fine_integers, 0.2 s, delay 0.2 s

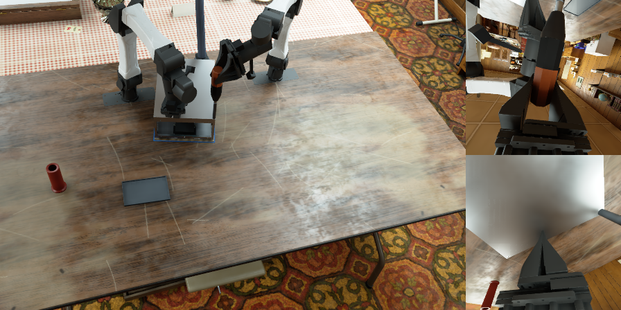R 302 -148 895, 7 11 -99, 48 87 14, 0. L 346 -53 1067, 11 -93 -34, 99 12 0, 34. Camera 1401 -410 2071, -58 25 -78, 29 95 9
30163,-14834,89499,7716,29935,2011,0,34573,-5331,106681,13536,15349,-9509,3380

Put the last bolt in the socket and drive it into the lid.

30159,-14703,90384,7731,29962,2106,0,34571,-5333,106680,13527,15352,-9507,2314
